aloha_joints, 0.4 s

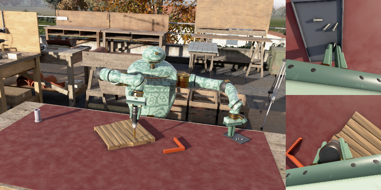R joints 132 24 -103 88 -121 100 -133, 648 -124 181, 36 -10 -93, -26 -97 0, 32. L joints 105 75 -92 86 121 -101 -120, 530 507 18, 0 0 -100, 29 -96 0, 9. Torso joints 150. Base. Camera 2092 -129 826, -94 3 -33, 2 100 3
[1.826, 1.309, -1.609, 1.507, 2.104, -1.763, -2.103, 0.08, 2.295, 0.419, -1.797, 1.537, -2.117, 1.748, -2.315, 0.29, 0.150, 0.000, 0.000, 0.000]

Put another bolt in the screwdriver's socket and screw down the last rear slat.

[1.822, 1.310, -1.610, 1.511, 2.100, -1.755, -2.103, 0.09, 2.290, 0.420, -1.798, 1.539, -2.121, 1.743, -2.311, 0.00, 0.150, 0.000, 0.000, 0.000]
